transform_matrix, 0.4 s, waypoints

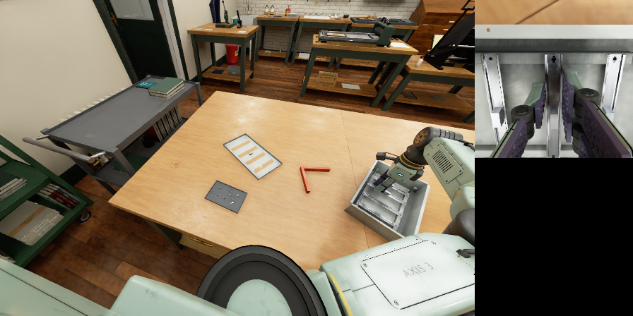R 737 -426 792, 0 0 -100, 87 -49 0, 15. Base. Head 17 47. Camera 232 23 1340, 65 20 -73, 29 -96 0
matrix: 0.492 0.870 0.002 0.737 0.870 -0.492 -0.001 -0.426 0.000 0.002 -1.000 0.792; gripper: 0.015
base: 0.000 0.000 0.000
head: 0.298 0.822

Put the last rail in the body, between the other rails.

matrix: 0.490 0.872 0.001 0.736 0.872 -0.490 0.002 -0.426 0.002 0.000 -1.000 0.791; gripper: 0.008
head: 0.294 0.822
